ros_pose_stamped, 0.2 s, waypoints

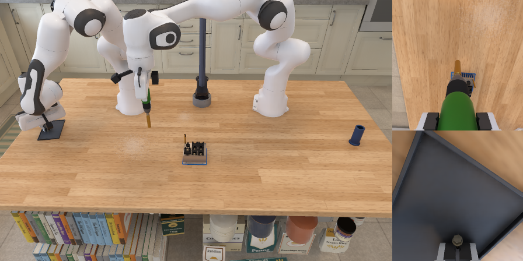R 265 -735 16, 1 0 -100, 66 -75 0, 3. L 467 -201 330, 0 0 -100, -100 -8 0, 34. Camera 1416 6 894, -79 -2 -61, -2 100 0
right_pose: {position: {x: 0.2651, y: -0.7352, z: 0.0159}, orientation: {x: 0.935, y: 0.355, z: 0.004, w: 0.000}}
right_gripper: {position: 0.0031}
left_pose: {position: {x: 0.4674, y: -0.2010, z: 0.3299}, orientation: {x: 0.735, y: -0.678, z: -0.002, w: 0.000}}
left_gripper: {position: 0.0344}

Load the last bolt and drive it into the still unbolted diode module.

right_pose: {position: {x: 0.2651, y: -0.7352, z: 0.0189}, orientation: {x: 0.933, y: 0.359, z: 0.004, w: -0.001}}
right_gripper: {position: 0.0004}
left_pose: {position: {x: 0.4673, y: -0.2013, z: 0.3307}, orientation: {x: 0.735, y: -0.678, z: -0.002, w: 0.000}}
left_gripper: {position: 0.0000}
